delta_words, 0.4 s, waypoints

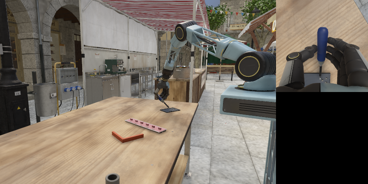R 206 333 1709, -18 92 34, 88 0 48, 25, tips 0 -26 175, 30 23 178, 0 23 177, -30 23 177. Base. Camera 1177, 0 16 99, 100 0 0

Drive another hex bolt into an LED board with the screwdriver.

R right 20 down 8 near 6 cw 5 close 14t500523491i500488496m500487495r500487496 B500500500
